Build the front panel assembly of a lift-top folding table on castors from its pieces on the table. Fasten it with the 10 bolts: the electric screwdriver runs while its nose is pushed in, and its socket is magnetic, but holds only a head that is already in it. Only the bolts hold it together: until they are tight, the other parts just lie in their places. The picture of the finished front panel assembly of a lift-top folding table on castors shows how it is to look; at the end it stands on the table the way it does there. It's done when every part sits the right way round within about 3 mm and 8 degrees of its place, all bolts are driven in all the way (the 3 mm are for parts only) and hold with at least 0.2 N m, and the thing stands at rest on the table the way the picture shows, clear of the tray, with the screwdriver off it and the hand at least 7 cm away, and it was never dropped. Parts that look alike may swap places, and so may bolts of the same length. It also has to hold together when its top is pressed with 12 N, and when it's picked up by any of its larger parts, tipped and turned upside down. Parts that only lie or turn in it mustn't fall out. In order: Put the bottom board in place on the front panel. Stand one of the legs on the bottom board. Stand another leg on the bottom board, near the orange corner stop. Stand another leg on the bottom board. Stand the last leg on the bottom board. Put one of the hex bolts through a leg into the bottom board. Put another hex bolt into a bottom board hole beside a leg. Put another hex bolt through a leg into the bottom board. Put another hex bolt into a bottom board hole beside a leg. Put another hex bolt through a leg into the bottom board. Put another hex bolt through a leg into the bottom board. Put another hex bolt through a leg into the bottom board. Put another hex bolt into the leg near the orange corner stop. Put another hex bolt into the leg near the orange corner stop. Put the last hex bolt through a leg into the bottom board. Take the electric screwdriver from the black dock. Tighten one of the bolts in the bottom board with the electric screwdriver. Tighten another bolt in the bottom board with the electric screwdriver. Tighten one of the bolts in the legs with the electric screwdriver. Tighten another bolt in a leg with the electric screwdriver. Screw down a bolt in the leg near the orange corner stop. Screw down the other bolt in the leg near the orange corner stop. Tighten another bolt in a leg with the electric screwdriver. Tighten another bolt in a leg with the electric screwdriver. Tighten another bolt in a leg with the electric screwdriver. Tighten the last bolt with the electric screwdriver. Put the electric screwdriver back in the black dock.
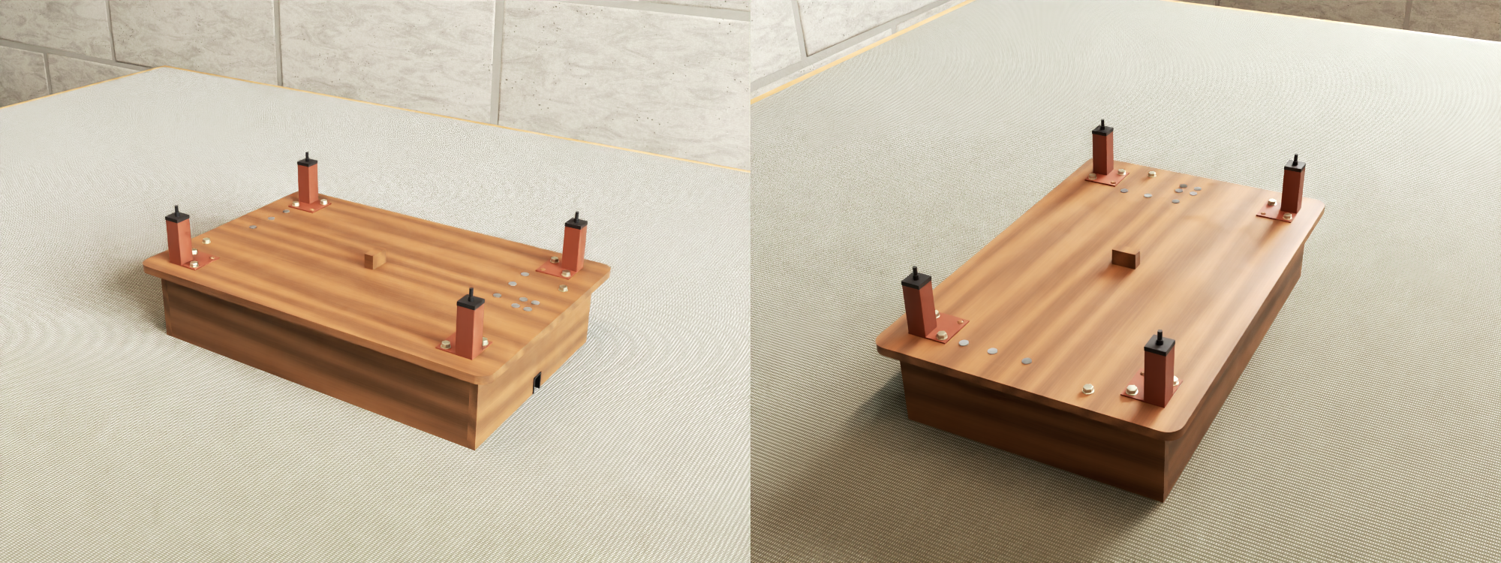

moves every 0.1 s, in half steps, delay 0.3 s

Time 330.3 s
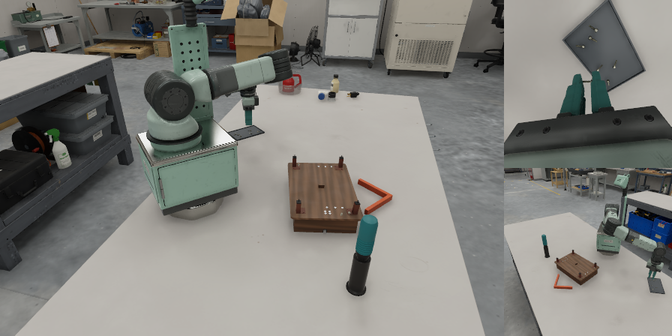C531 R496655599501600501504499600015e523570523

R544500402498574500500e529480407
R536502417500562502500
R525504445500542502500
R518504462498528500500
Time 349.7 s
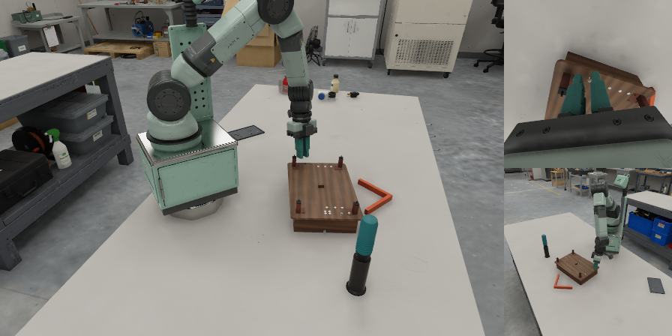C531 R544648517506598483588503548014e512520497

hold
hold
hold
hold
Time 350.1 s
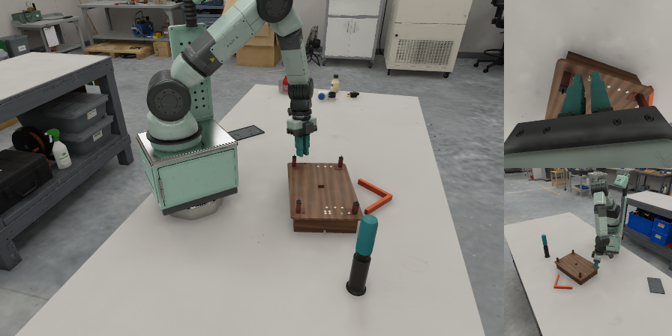C531 R544648518506598483588503548014e512520497

hold
hold
hold
hold
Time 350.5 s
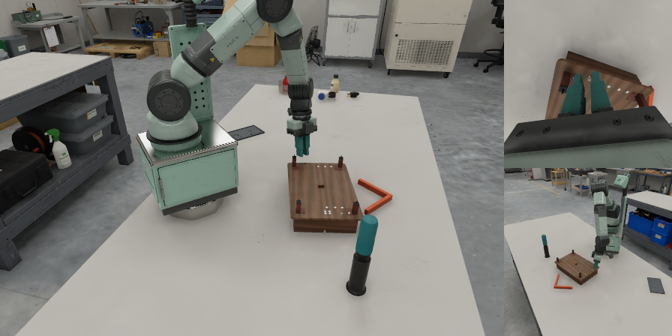C531 R544648518506598483588503548014e512520497

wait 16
R500496502
R497482508500498500500
R490472523502496500500
R478480547504490501500e489490508
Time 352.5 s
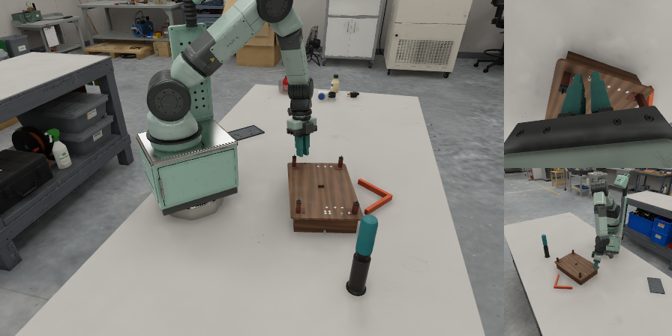C531 R544648518506598483588503548014e512519497

R470492558502488502500e496500513
R479498539502492502500e509510493
Re522516467
Re528520454
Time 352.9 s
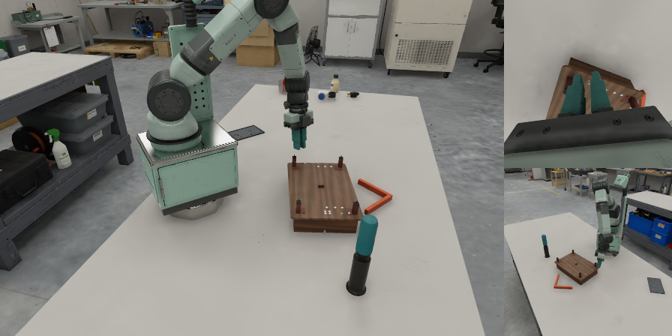C531 R540644525507599485585502553014e510517498

Re530524450
Re530528450
R500502500500500500503e530534450
R488506524500494500500
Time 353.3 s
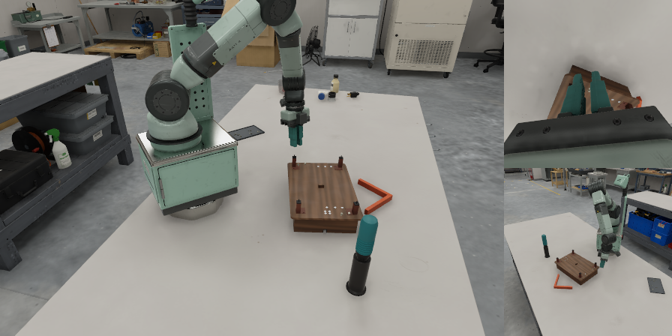C531 R539644528506599486584503555014e514520493

R471512564502486500500
R459514589504482501496e507522556
R454516596506480503500
R454516594506480503500
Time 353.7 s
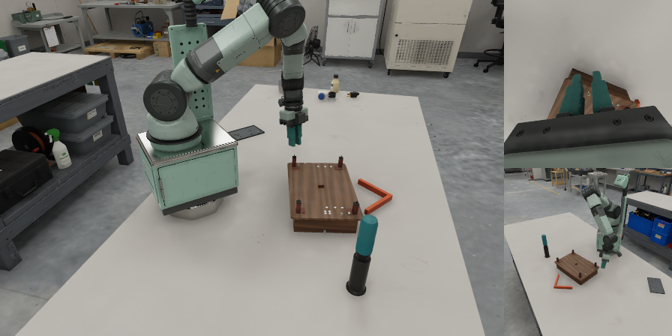C531 R537644532507599486582503557017e519526485

R454516594504480503500
R454518596504480503500e500536565
R454518596506480503500
R456516596506480503500
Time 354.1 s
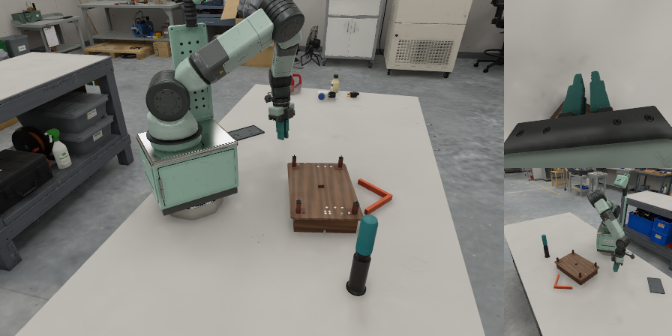C531 R526648556507599491571502571013e520533503

R456516596503480505500
R456516598503478505500e487548565
R456516596504480503500
R456516596504480503500
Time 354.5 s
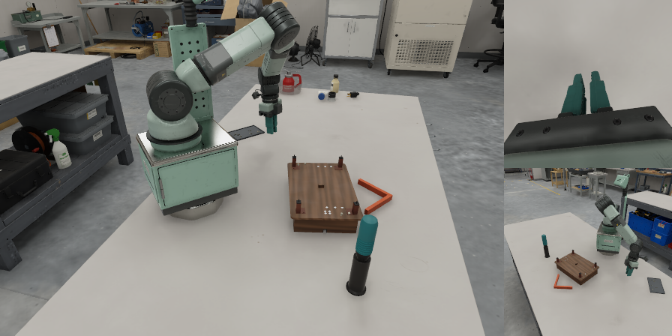C531 R516652577505600494559502581013e519542518

R454516598506480503500e473550565
R457516590504480503500
R461514581503482505500
R467516568503486505500
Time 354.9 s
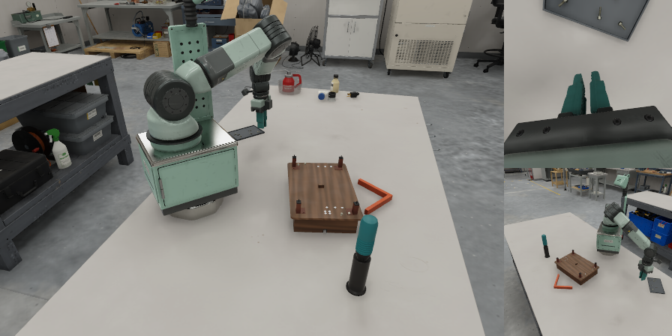C531 R506656599503600498546501589013e514553532

R473524554502488502500e482554534
R484526534502492500500e495556517
R493524517
R499518508e502524502
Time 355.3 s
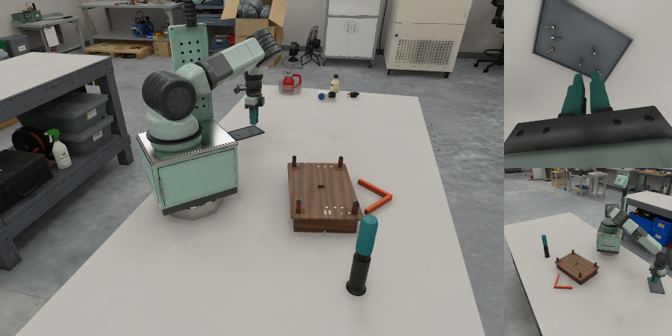C531 R499660614500600499535501594013e508564543

R499510504
hold
R500502502e503508496
hold
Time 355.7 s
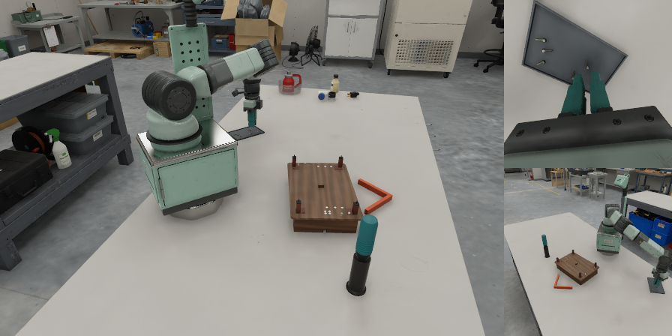C531 R498664617500600500533500594013e508569544

hold
hold
hold
hold
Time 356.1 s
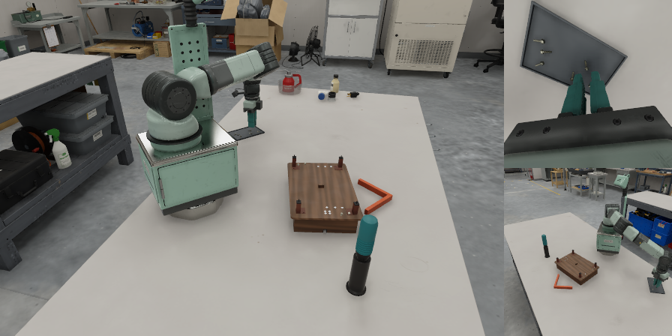C531 R498664617500600500534500594013e508571544

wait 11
Re507514493
Re512526490
R500504500e510528491
R491510503
R483518505
R481524507500498500500
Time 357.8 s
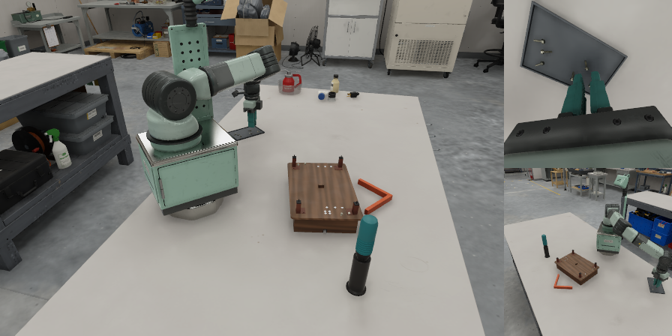C531 R498664617500600500534500594013e510575542

R485524504
R491520503e498520502
R496514501
R498508500
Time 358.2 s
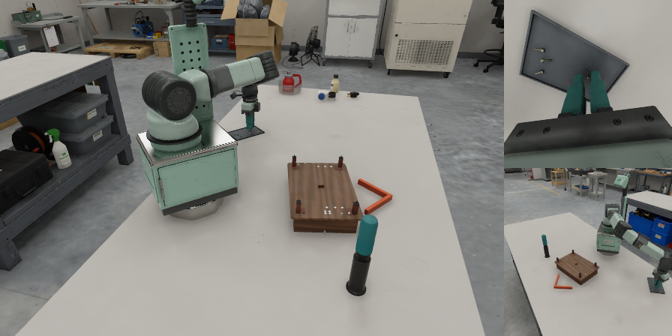C531 R494668618500600500533500594013e508578544

hold
hold
R502500500500500500487
hold
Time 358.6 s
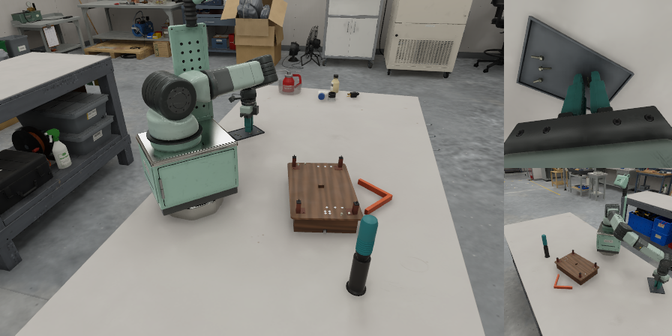C531 R494671618500600500533500594013e508581544

R500500500
hold
hold
hold
